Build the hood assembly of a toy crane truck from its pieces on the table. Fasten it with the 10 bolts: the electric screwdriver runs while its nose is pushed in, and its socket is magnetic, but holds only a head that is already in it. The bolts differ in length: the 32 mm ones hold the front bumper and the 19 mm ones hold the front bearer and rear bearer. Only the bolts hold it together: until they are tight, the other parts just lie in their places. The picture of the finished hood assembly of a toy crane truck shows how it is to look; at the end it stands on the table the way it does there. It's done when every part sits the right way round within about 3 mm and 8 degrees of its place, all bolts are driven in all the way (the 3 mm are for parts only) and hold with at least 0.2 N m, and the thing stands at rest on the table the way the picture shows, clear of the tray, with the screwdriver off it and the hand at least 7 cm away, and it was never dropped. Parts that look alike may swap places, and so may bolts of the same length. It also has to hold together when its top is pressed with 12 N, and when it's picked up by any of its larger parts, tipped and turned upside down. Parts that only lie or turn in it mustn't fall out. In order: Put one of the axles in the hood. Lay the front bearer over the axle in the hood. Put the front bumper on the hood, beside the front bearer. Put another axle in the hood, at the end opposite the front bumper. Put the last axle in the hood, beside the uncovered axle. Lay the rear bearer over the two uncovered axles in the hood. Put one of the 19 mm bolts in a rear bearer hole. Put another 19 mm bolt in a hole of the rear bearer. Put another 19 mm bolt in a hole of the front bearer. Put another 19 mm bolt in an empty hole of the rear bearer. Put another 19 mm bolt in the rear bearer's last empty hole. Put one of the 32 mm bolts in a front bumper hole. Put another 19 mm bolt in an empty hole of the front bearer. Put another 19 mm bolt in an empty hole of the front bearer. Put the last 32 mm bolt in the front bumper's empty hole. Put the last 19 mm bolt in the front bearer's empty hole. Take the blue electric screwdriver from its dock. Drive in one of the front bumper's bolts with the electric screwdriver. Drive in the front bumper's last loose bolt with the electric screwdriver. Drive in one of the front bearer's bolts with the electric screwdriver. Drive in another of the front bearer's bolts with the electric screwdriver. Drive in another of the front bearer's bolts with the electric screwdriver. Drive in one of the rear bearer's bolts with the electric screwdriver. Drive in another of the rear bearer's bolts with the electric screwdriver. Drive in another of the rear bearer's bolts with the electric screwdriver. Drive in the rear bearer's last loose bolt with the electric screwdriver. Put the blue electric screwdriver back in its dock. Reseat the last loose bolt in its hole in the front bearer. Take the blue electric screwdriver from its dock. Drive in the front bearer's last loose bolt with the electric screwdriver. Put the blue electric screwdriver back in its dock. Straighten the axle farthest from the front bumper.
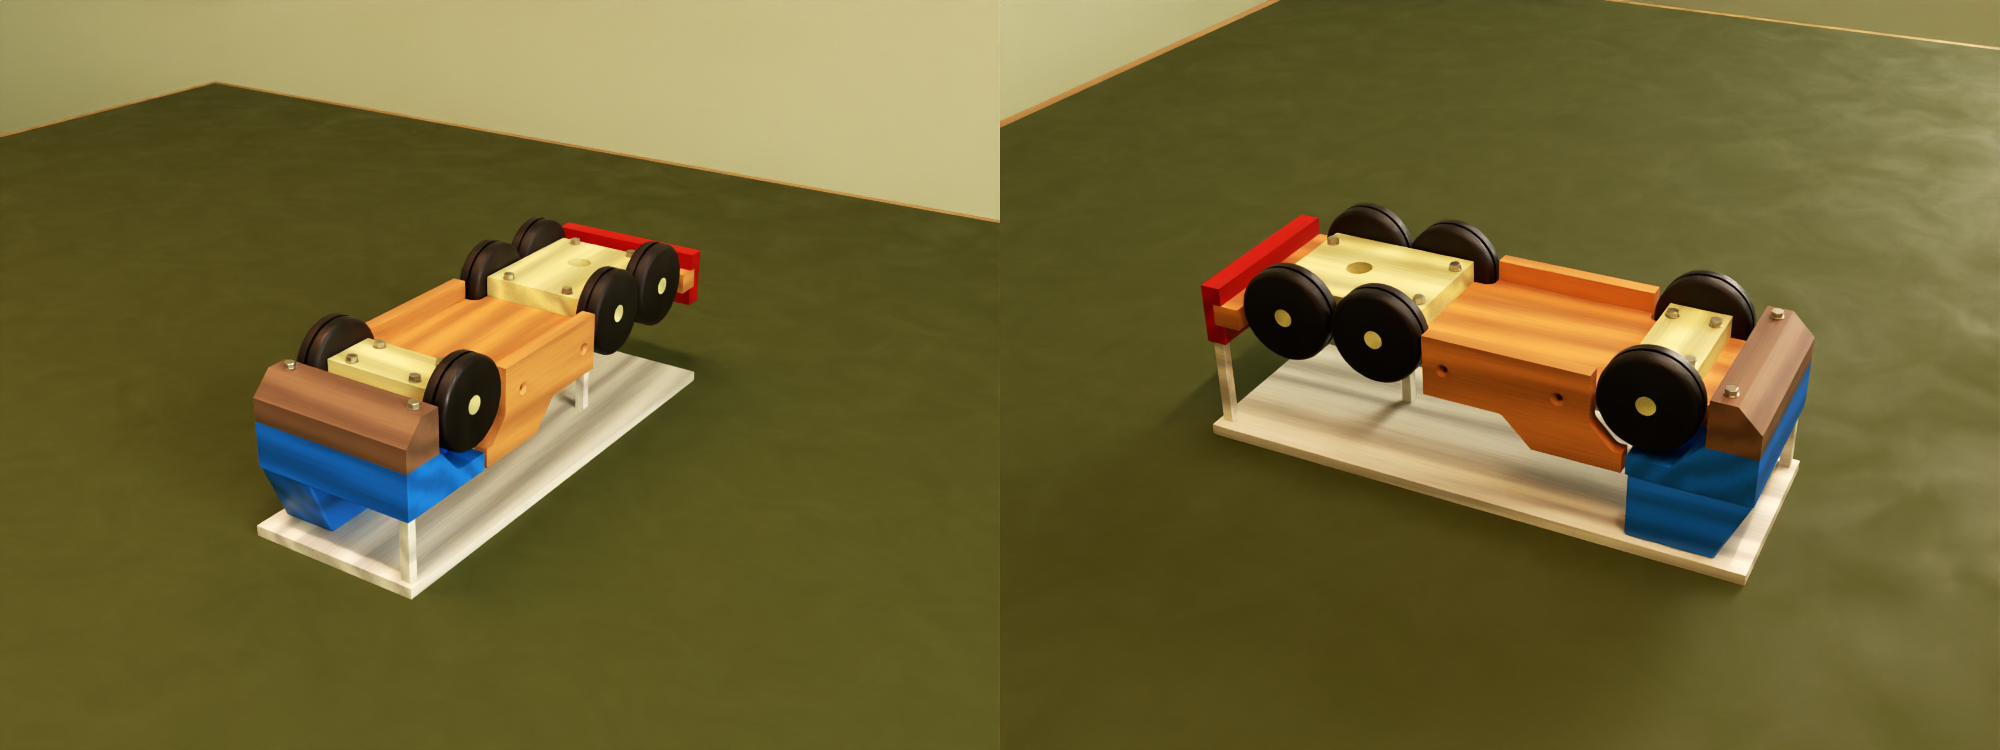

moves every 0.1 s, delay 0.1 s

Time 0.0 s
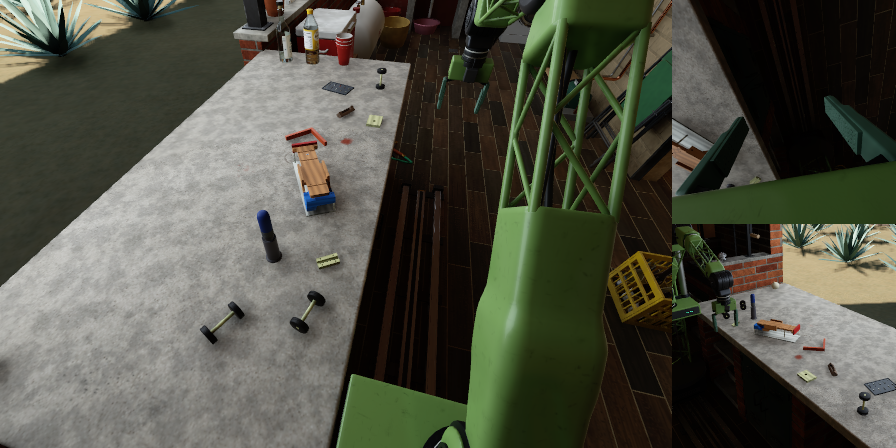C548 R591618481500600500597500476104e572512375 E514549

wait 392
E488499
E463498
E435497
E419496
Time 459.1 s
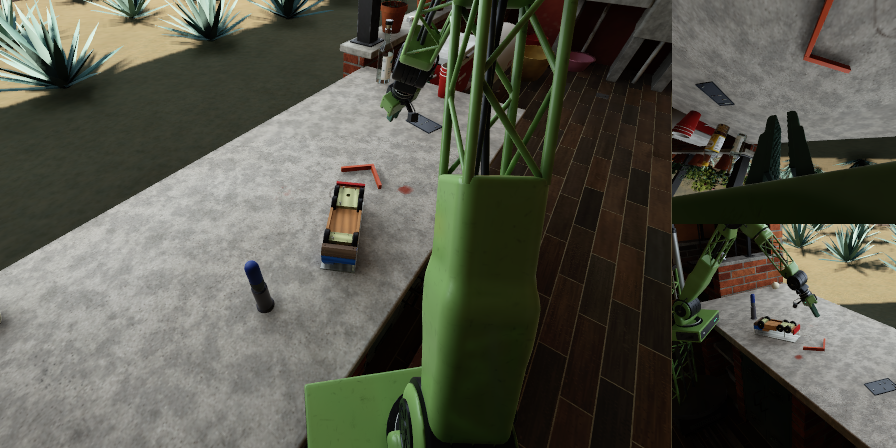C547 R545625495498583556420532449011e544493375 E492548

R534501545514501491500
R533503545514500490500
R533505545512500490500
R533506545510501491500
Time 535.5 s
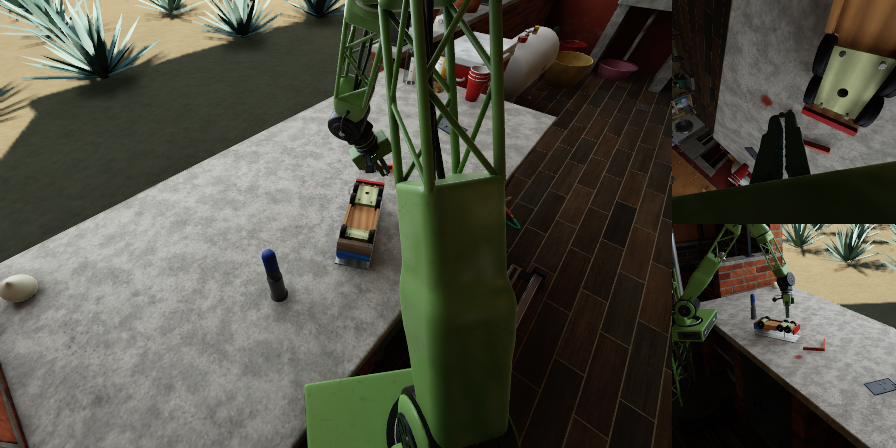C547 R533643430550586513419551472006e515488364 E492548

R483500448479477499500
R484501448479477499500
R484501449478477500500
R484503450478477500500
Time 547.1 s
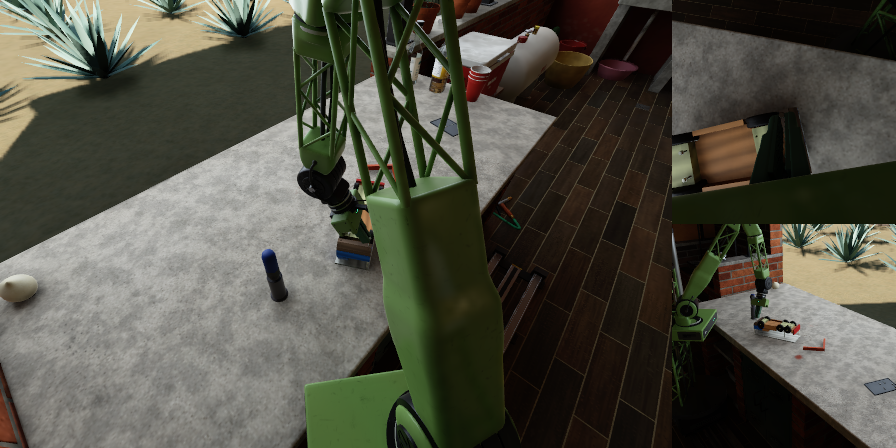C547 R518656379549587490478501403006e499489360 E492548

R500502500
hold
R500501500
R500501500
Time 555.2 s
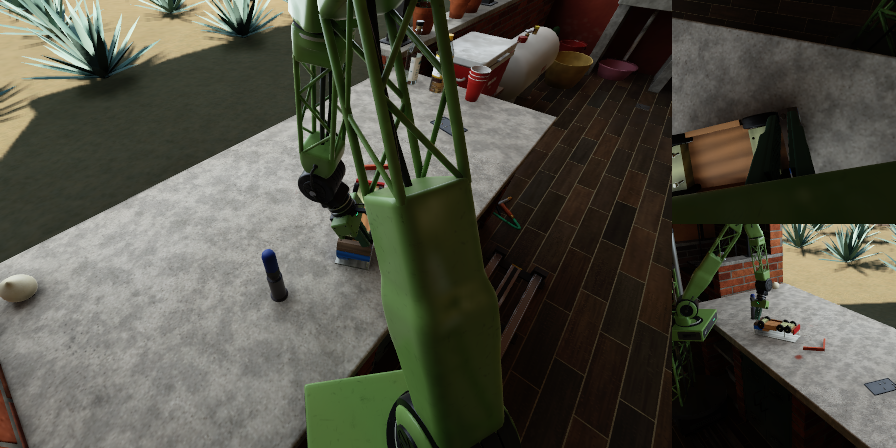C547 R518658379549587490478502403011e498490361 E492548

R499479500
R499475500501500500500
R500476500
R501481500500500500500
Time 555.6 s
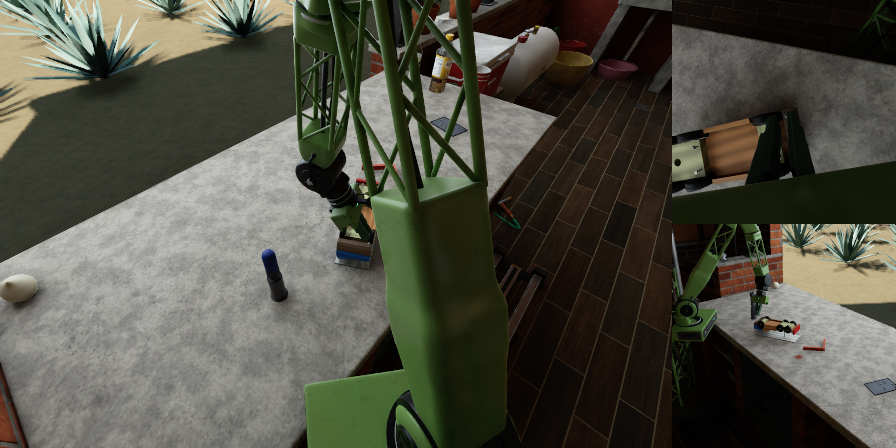C547 R517648379549587491478502403011e502483351 E492548

R501488500499500500500
R500494500
hold
hold
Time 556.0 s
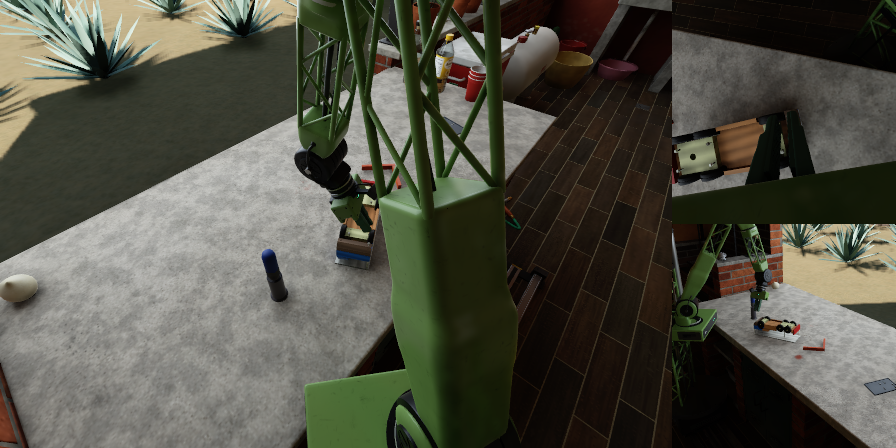C547 R518644379549587490478502403011e504481348 E492548

hold
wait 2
B503497498
B508491493
B515483487
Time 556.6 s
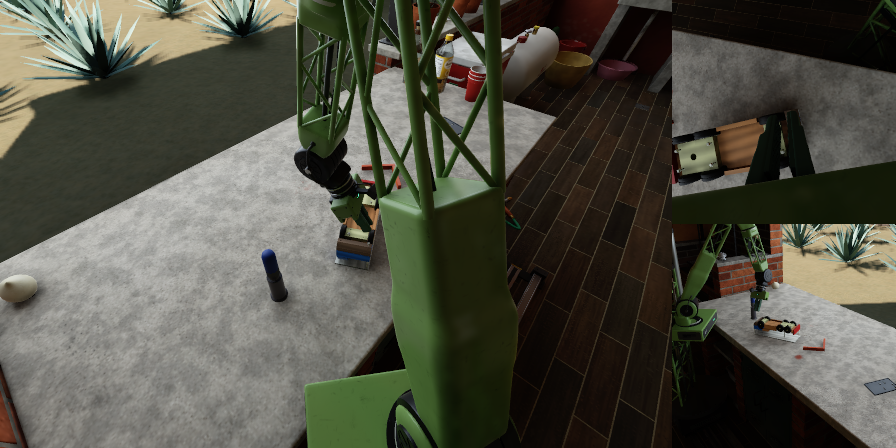C547 R518644380549587490478502403011e505481349 E492548

B521475482
B527469478
B533464473
B537460469
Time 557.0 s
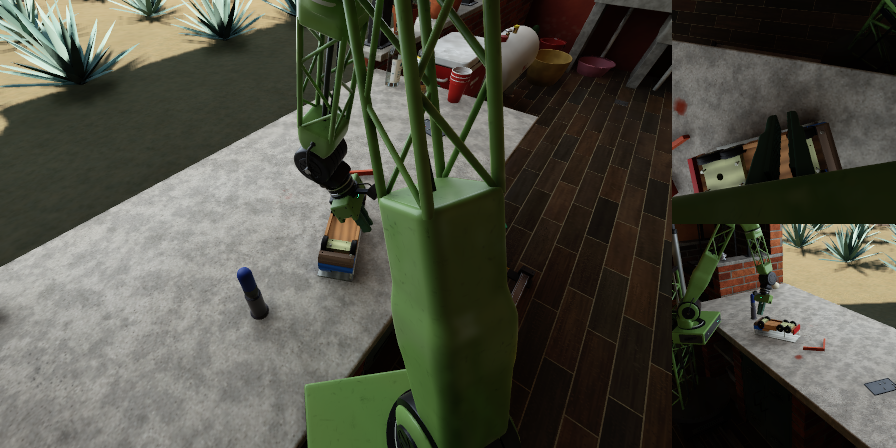C547 R518644379549587490478502403011e505481348 E492548

B542457467
B546456465
B549455463
B551455462
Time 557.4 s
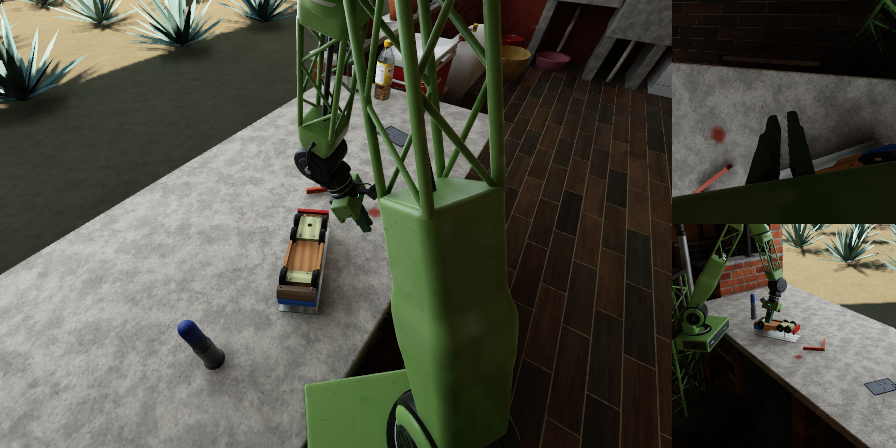C547 R518644379549587490478502403011e508481352 E492548

B552457463
B551460464
B550464466
B547468469
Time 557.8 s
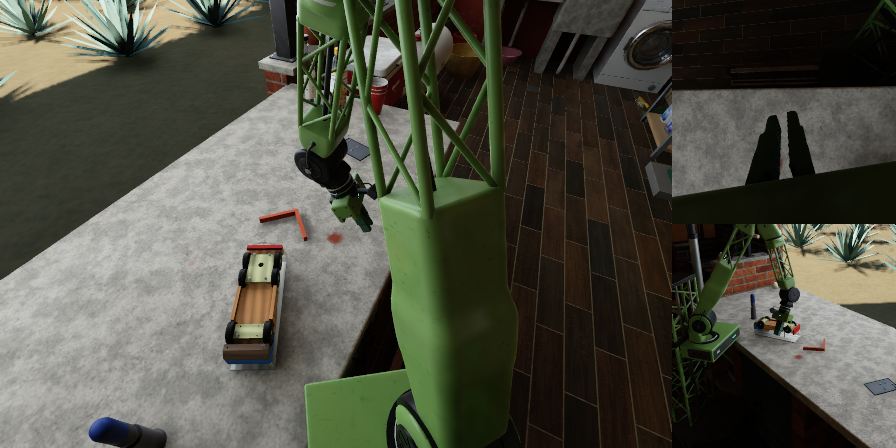C547 R518644379548587490478502403011e504481348 E492548

B542472472
B537477475
B531482480
B523487485
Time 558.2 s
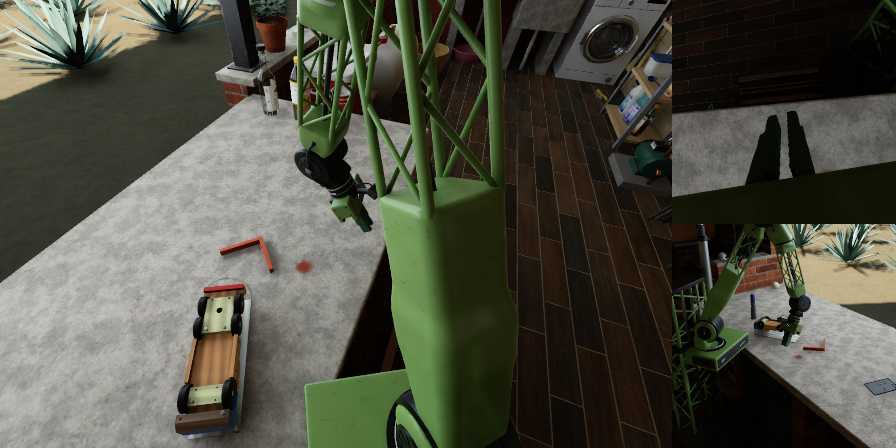C547 R518644379548587490478501403011e504481348 E492548

B515492490
B507496495
hold
hold
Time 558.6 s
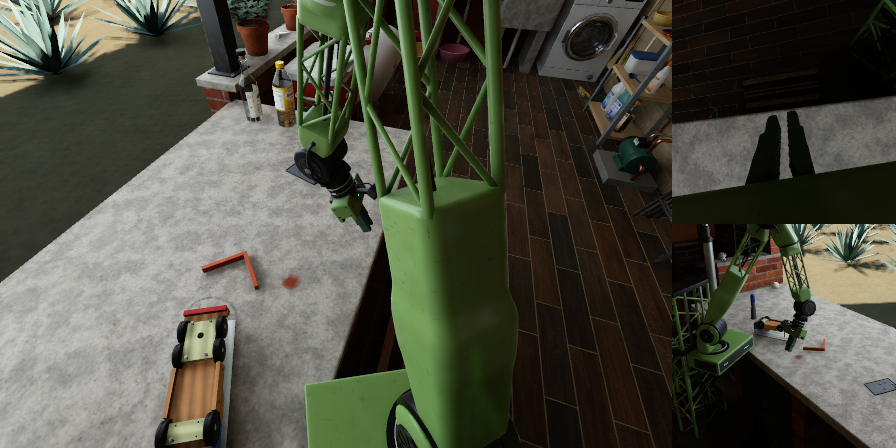C547 R518644379549587490478501403011e504481348 E492548

hold
hold
hold
hold
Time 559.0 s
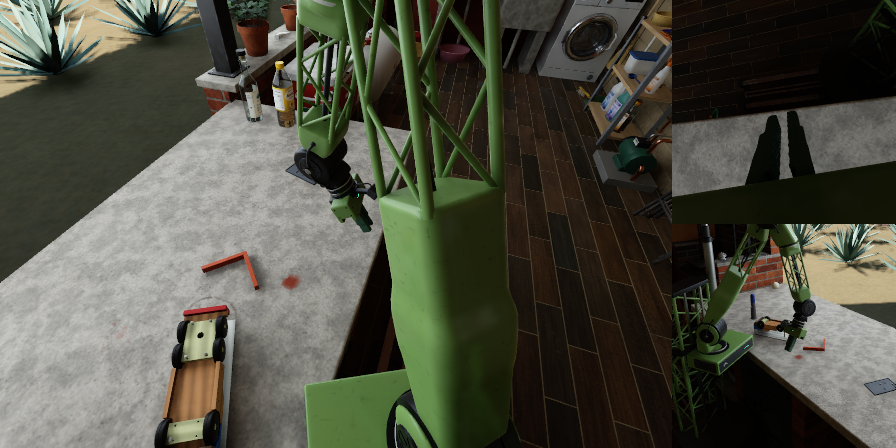C547 R518644379549587490478502403011e504481348 E492548

hold
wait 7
R499501503501499501500
R497502508503497503500
R493505517506494505500
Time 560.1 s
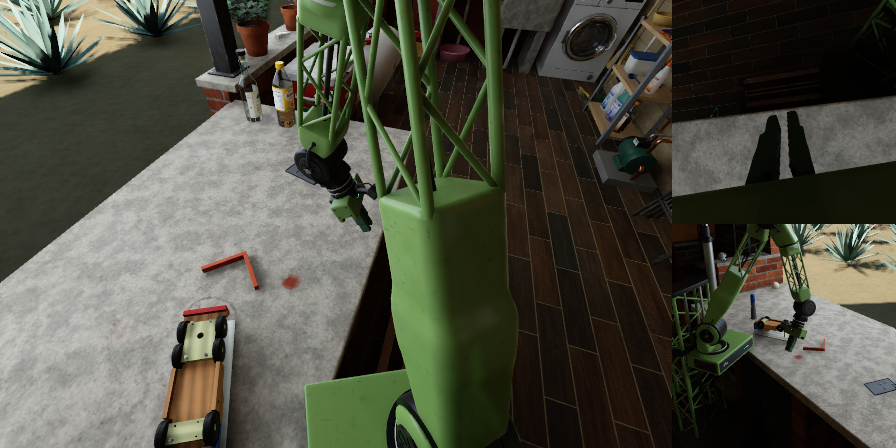C547 R517645382546589495481504402011e504481348 E492548

R490507526509492508500
R484508537511489513500
R480508545513487518500
R476507550513491522500
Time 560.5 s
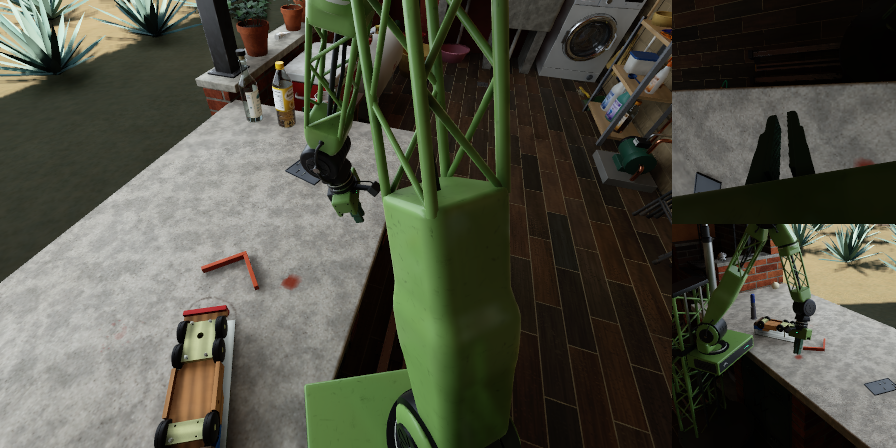C547 R510648396530595513493516402011e508481349 E492548

R475505550512496525500
R481503538509500521500
R489501522505502513500
R493499513503502509500
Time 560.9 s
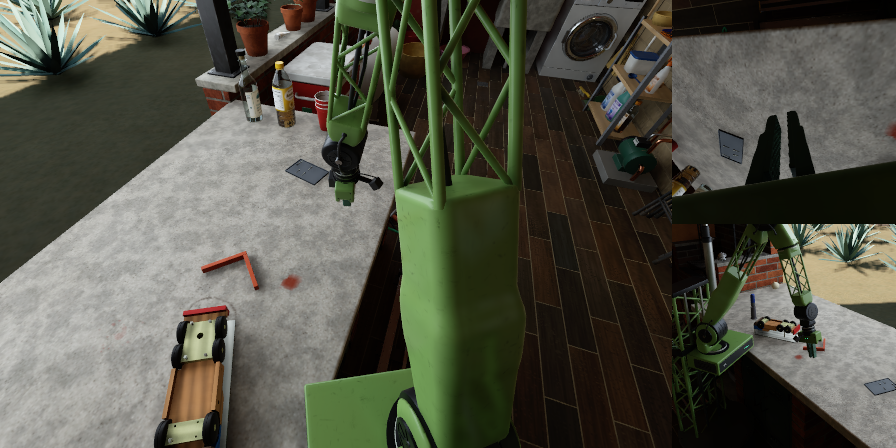C547 R502650413501597526488526404011e514482353 E492548

R494499511502502508500
R494500512502502507500
R494500513502502507500
R495499512502502507500
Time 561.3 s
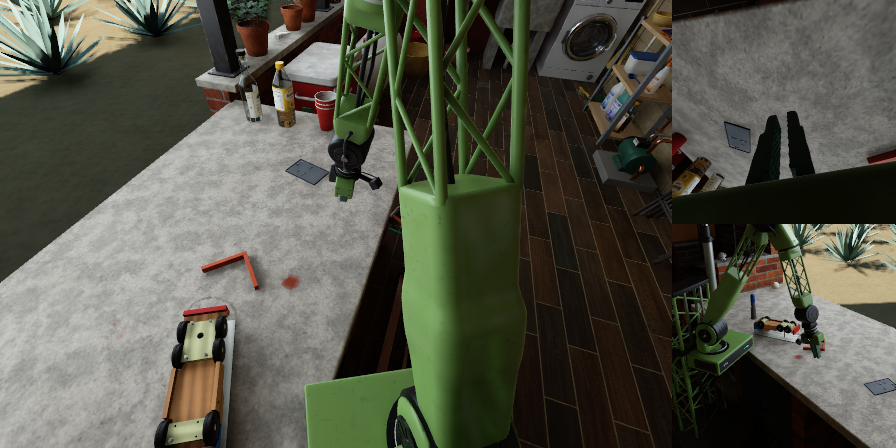C547 R499650418491595529482527405011e516483356 E492548

R494499511501502507500
R492500514501502509500
R486499529502502516500
R479499542504501523500
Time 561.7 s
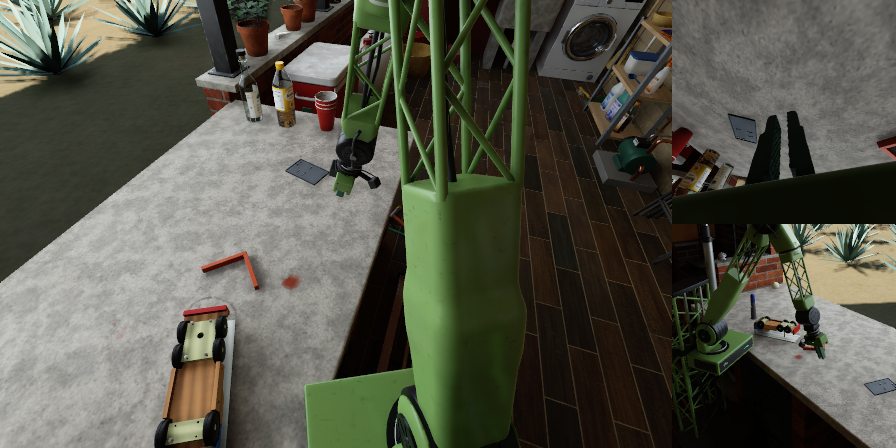C547 R495650425478593531475526407011e519485360 E492548

R475500548504495525500
R474499549504487524500
R475499547503482523500
R476499545501479522500
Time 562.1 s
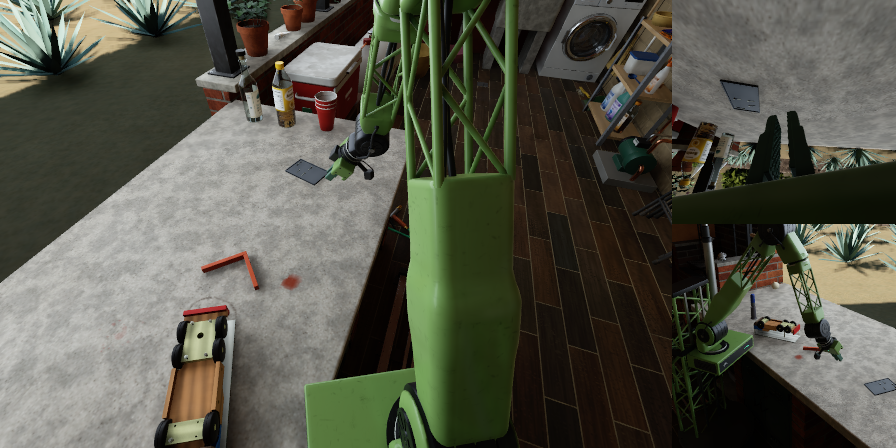C547 R483650445443578528482521404011e526496377 E492548

R477500543500476520500
R478502541499475518500
R480504539497473515500
R481505538496471512500
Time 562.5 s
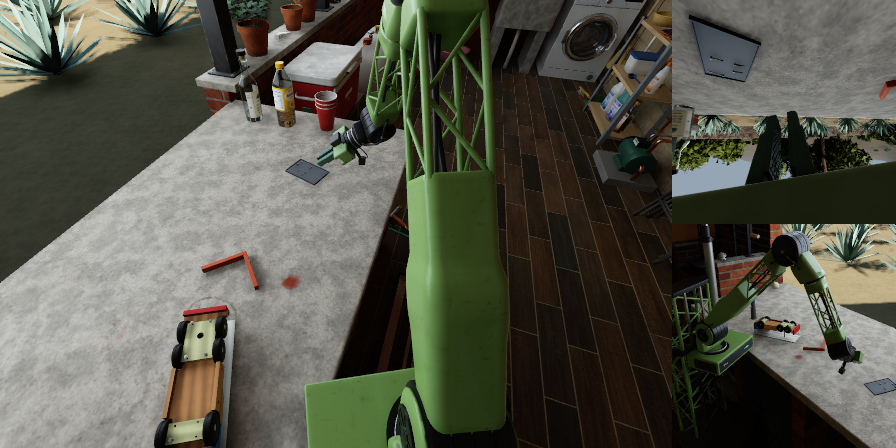C547 R474650463420560499514517402011e530516399 E492548

R483509536496472508500
R486512533497473505500
R488516530497474501500
R490521529496475497500
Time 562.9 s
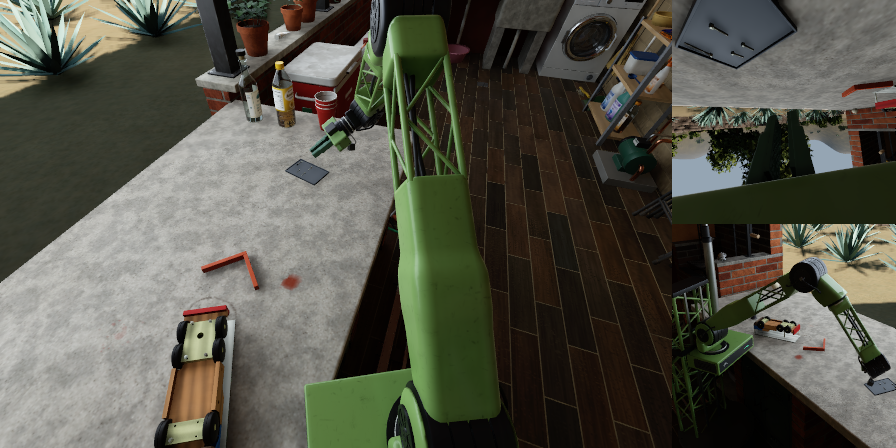C547 R468655477425554462552513415011e525541417 E492548

R492526527496477495500
R492534524496480494500
R494536518497485495500
R496533511498491497500
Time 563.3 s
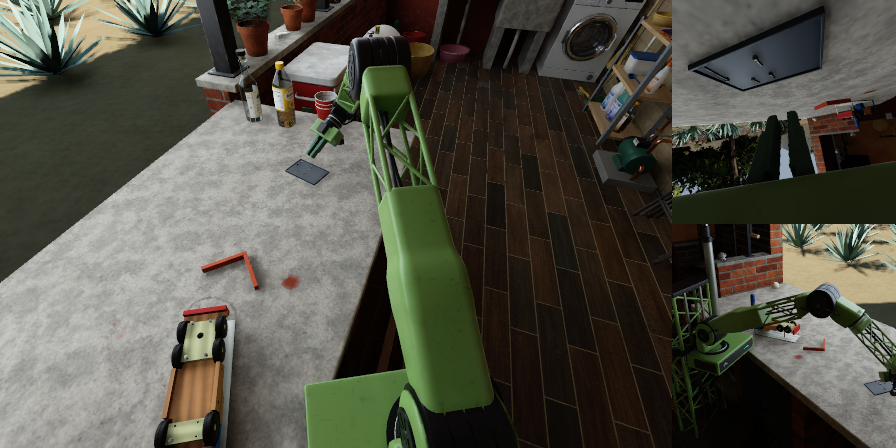C547 R466670487446557438576502435011e516568430 E492548

R498525505498496498500
R499518502
R499509501
hold
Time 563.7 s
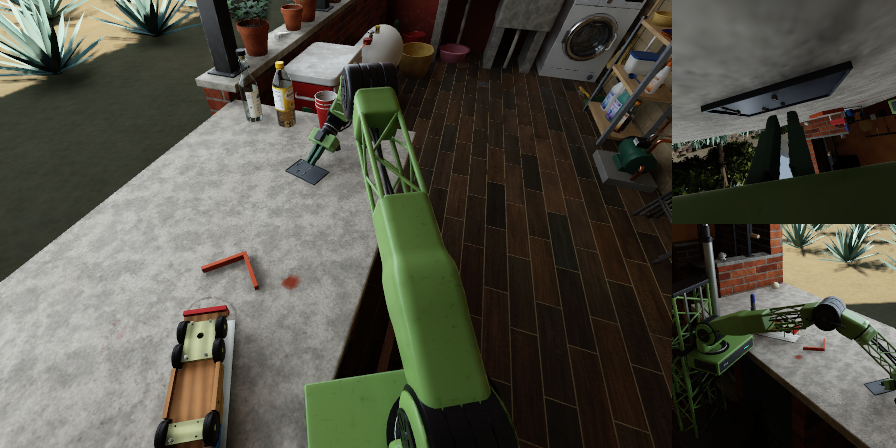C547 R465676488448557436578500437011e514578433 E492548

R500501500
hold
hold
hold
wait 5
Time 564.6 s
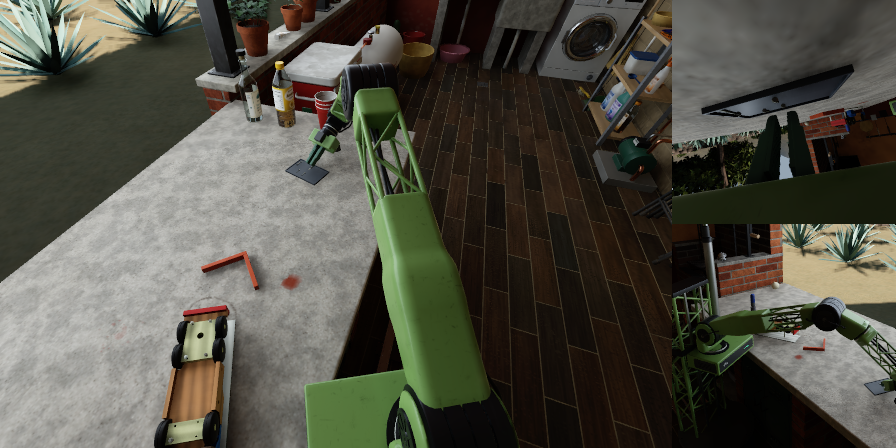C547 R465677488448557436578500437011e514577433 E492548

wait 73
R499500499
R497501497
R494502493500499500500
R491504489
R489505487
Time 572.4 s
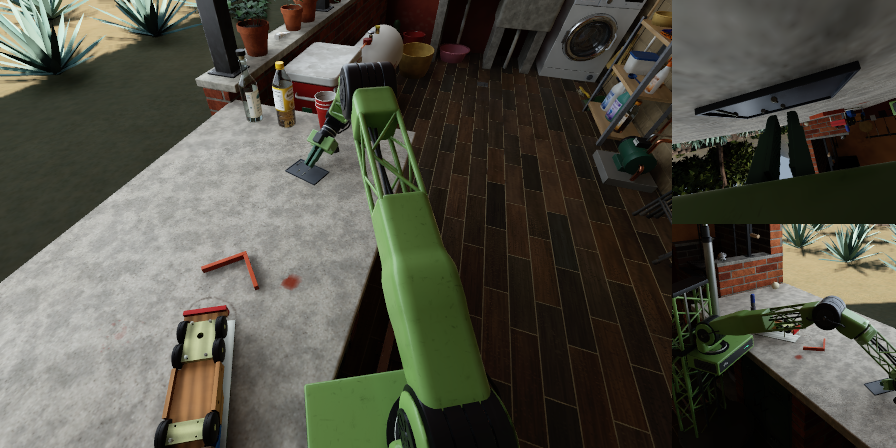C547 R462678485449557436578500437011e512576432 E492548

R490504488500499500500
R492504491
R496506496
R499507499
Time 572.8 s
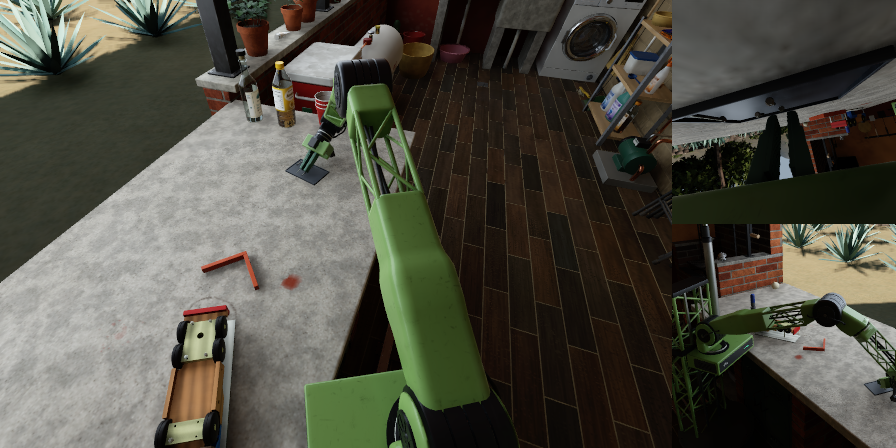C547 R459680481449557435579500438011e509575431 E492548

R501506500
R501503500
hold
R500501500500500500489
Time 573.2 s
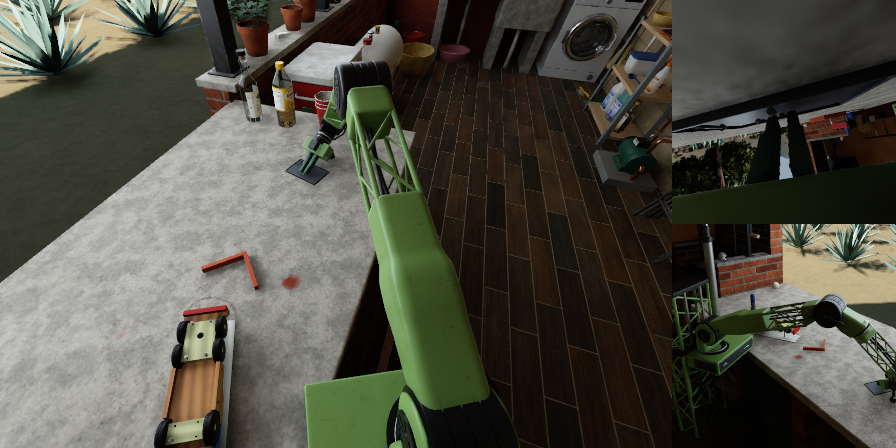C547 R460681481449557435579500438011e509576431 E492548

hold
hold
R500501500
hold
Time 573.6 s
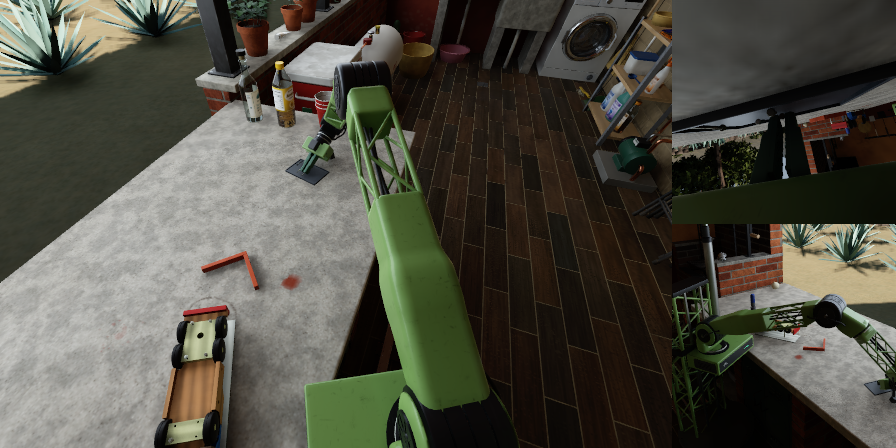C547 R460681481449557435579500438006e509576431 E492548

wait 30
R500497500
R500492500
R500484500
R500478500
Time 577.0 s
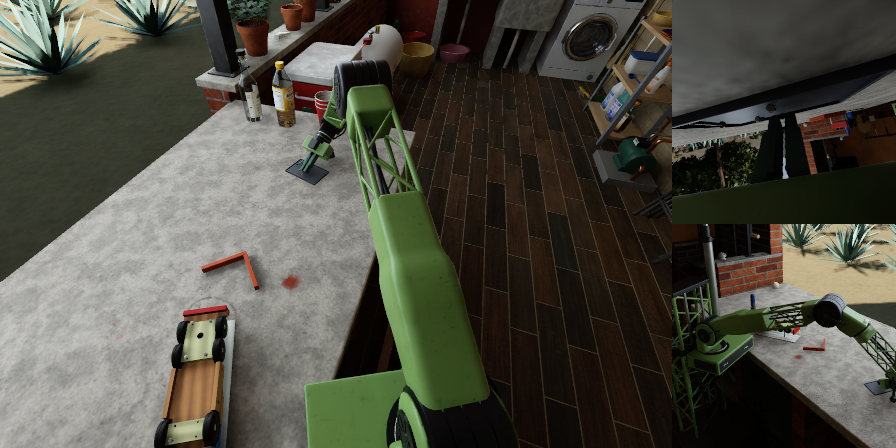C547 R460679481449557435579500438006e509573431 E492548

R500474499501501501500
R501472497502503502500
R502468491503508504500
R504464484503514506500
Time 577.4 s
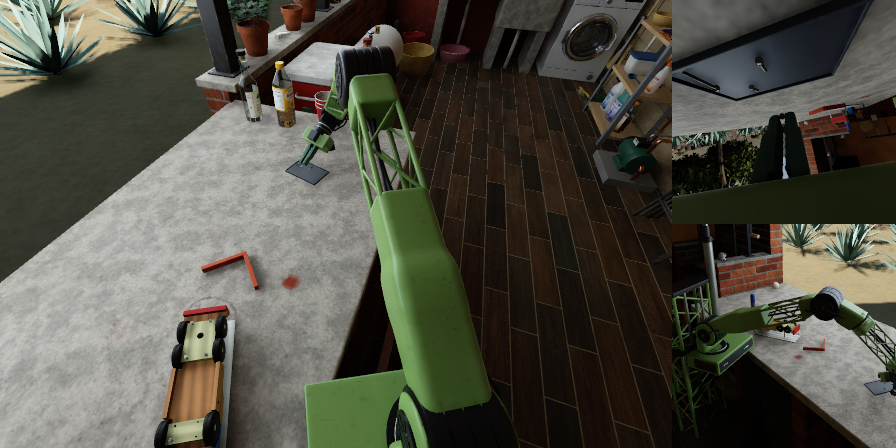C547 R460665479444557440575504434006e512560426 E492548

R506466479504520506500
R508473476504524506500
R510478473504526504500
R512483473504528501500
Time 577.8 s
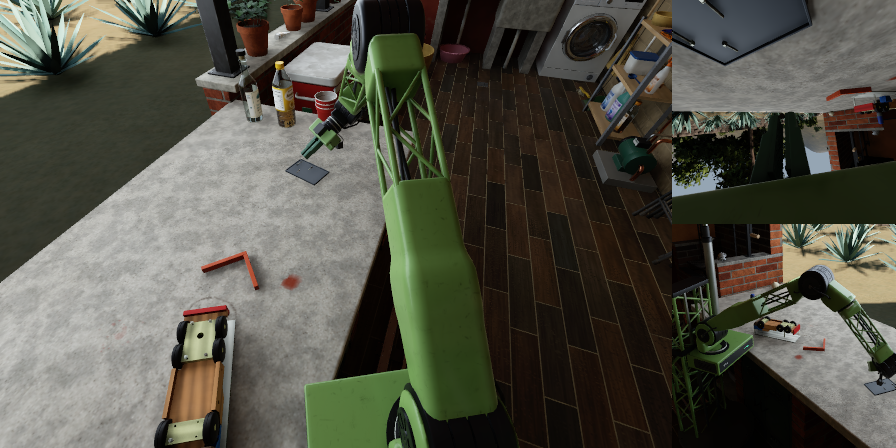C547 R462654471424554463551513415006e522534412 E492548

R515488471504529497500
R517492469504529493500
R519495466503529489500
R522497464502528486500
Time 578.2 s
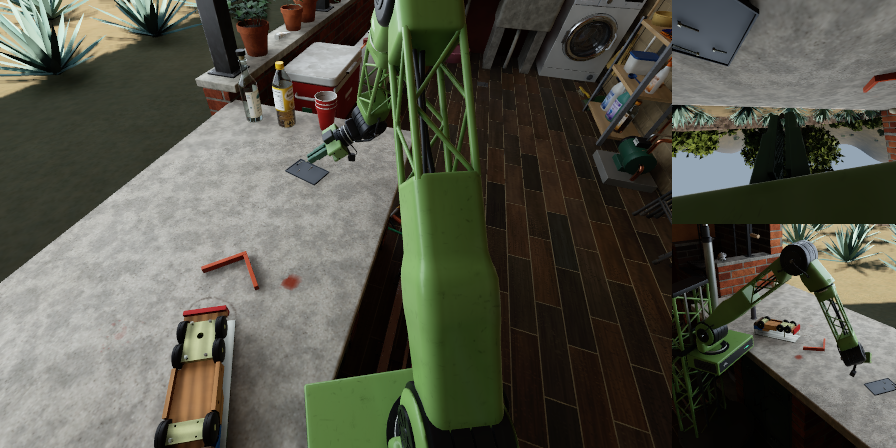C547 R469649458420559502511518402006e527510393 E492548

R524499462501526483500
R525500460500524480500
R526500458498521478500
R527501455497518476500
